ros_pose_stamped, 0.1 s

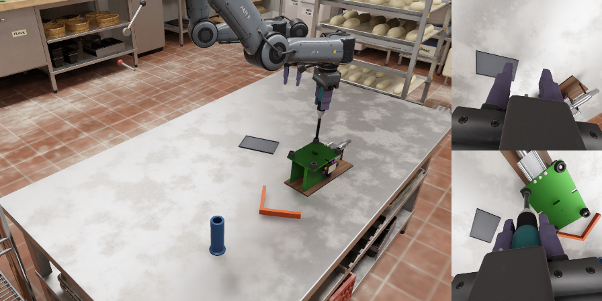R 475 34 1028, 0 0 -100, 19 -98 0, 34. L 430 301 1001, 0 0 -100, 93 -38 0, 40. Base. Camera 51 -1183 1616, 6 84 -53, 100 -7 1
right_pose: {position: {x: 0.4754, y: 0.0343, z: 1.0281}, orientation: {x: -0.995, y: -0.096, z: 0.000, w: 0.001}}
right_gripper: {position: 0.0341}
left_pose: {position: {x: 0.4300, y: 0.3005, z: 1.0011}, orientation: {x: 0.830, y: 0.558, z: -0.001, w: 0.000}}
left_gripper: {position: 0.0398}
base: {forward: 0.0000, left: 0.0000, turn_left: 0.000}

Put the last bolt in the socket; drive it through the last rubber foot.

right_pose: {position: {x: 0.4749, y: 0.0333, z: 1.0232}, orientation: {x: -0.995, y: -0.096, z: -0.001, w: 0.001}}
right_gripper: {position: 0.0247}
left_pose: {position: {x: 0.4301, y: 0.3006, z: 1.0011}, orientation: {x: 0.830, y: 0.558, z: -0.001, w: 0.000}}
base: {forward: -0.0001, left: -0.0001, turn_left: 0.000}
